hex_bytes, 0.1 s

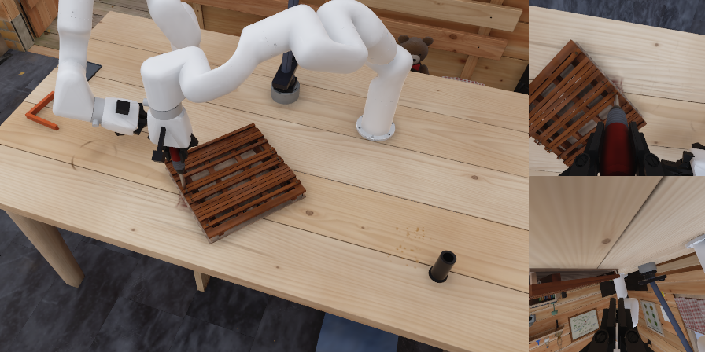R -351 1028 1034, 89 43 14, -4 -24 97, 2. L -239 924 816, -1 100 -2, -98 0 18, 32. Camera 1122, -1 78 62, 100 1 0

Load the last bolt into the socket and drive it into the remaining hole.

7D07C289F7D57B171FFFF8017FF800800800800FFF
